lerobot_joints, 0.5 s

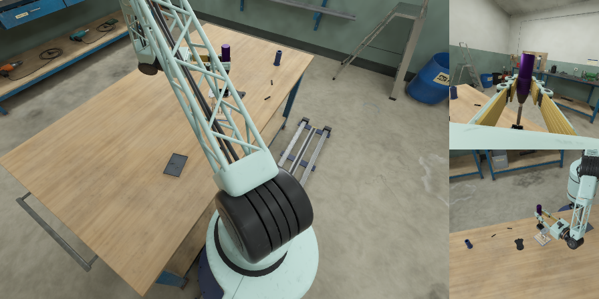R joints 28 60 96 -61 103 -21, 462 -552 315, -86 -50 1, -50 86 0, 36. Torso joints 166. Base. Camera 19 149 825, 31 -49 -81, -84 -54 0
{"j1.pos": 27.8, "j2.pos": 59.9, "j3.pos": 95.9, "j4.pos": -60.6, "j5.pos": 103.2, "j6.pos": -21.0, "grip.pos": 20, "t1.pos": 166.0, "forward.pos": 0.0, "left.pos": 0.0, "turn_left.pos": 0.0}

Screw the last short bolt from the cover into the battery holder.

{"j1.pos": 27.8, "j2.pos": 60.9, "j3.pos": 95.6, "j4.pos": -60.6, "j5.pos": 102.9, "j6.pos": -20.4, "grip.pos": 14, "t1.pos": 166.1, "forward.pos": 0.1, "left.pos": -0.1, "turn_left.pos": 0.0}
